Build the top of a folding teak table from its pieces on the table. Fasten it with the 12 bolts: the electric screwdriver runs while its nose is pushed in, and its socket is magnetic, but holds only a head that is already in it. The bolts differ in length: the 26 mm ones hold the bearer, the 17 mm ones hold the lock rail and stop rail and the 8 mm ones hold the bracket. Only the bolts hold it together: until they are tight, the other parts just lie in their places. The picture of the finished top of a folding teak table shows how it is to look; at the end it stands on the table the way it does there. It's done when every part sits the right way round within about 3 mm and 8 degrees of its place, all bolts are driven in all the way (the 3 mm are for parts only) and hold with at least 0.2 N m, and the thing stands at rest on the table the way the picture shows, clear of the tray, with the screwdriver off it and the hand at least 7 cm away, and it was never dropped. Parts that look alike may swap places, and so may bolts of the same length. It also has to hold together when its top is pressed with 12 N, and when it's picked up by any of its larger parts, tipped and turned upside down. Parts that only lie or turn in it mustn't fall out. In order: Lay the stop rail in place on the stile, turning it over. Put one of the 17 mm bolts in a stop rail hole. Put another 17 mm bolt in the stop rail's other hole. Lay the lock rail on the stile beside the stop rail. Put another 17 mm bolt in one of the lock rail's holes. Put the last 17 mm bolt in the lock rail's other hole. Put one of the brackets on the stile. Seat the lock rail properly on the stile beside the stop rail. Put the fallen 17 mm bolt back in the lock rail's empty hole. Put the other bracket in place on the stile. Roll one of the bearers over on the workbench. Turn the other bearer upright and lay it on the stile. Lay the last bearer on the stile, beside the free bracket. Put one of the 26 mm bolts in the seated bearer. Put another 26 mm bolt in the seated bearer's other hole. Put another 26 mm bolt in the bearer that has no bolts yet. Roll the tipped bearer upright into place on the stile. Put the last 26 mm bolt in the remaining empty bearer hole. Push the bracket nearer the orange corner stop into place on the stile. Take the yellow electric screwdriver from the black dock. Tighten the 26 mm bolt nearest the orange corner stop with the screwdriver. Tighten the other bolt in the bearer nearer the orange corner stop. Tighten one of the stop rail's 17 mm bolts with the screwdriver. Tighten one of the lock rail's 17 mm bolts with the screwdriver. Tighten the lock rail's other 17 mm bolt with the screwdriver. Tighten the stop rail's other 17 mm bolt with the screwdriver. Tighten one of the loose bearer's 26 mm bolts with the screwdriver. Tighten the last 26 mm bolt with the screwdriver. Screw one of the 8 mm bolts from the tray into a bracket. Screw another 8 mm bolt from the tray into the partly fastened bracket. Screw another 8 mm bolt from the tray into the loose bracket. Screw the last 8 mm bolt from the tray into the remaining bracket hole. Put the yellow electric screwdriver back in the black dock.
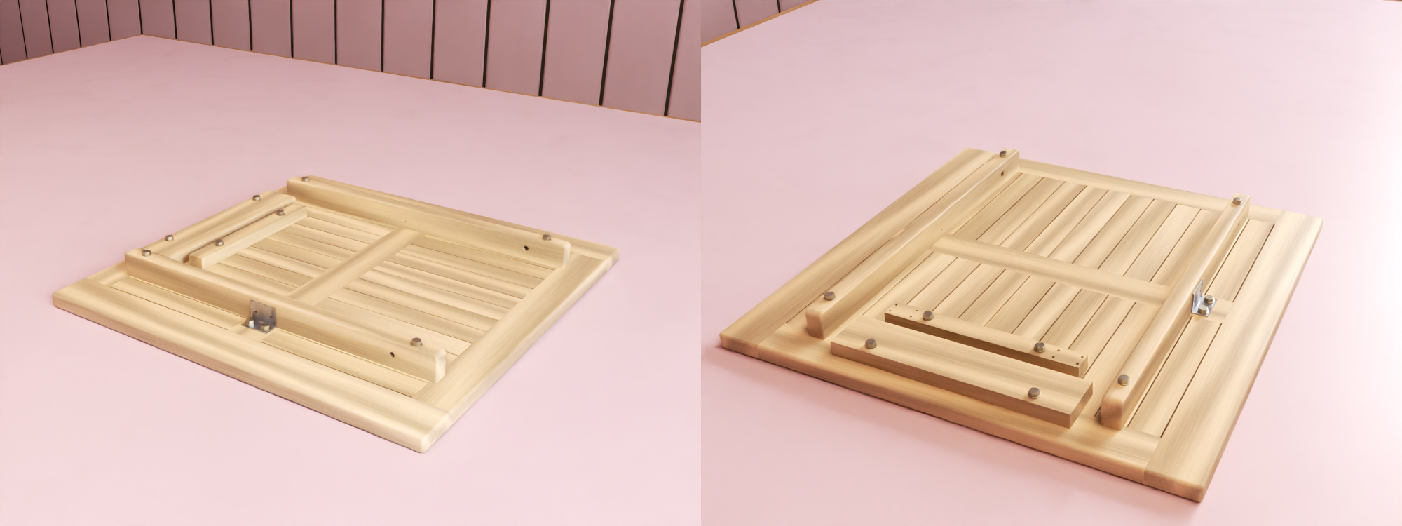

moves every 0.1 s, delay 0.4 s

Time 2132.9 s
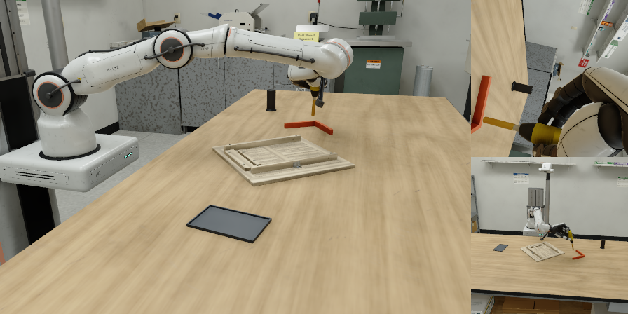C520 R565557582550541576420487559026t522542677i534591678m509588678r485562579l468560572e458522524

B500520500
B500512500
hold
hold
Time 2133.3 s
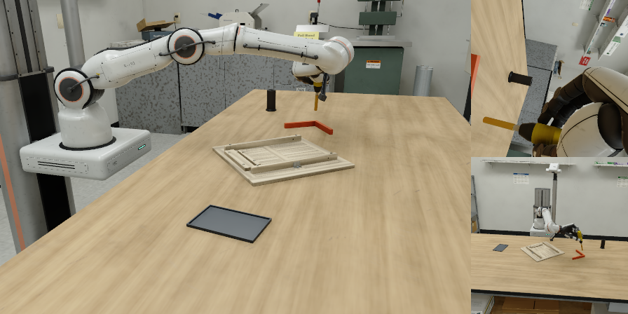C520 R571557601550541576420487559026t522542677i534591678m509588678r485562579l468560572e464522542

hold
hold
hold
hold
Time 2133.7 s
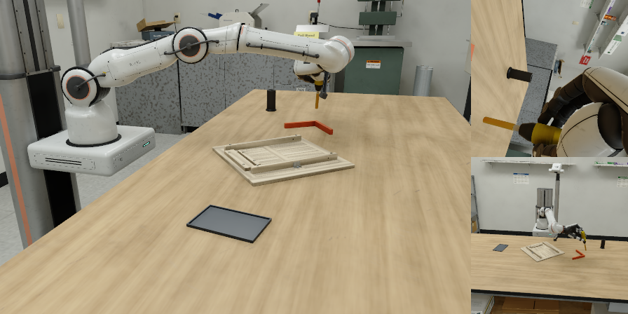C520 R573557606550541576420487559026t522542677i534591678m509588678r485562579l468560572e466522548

hold
hold
hold
hold
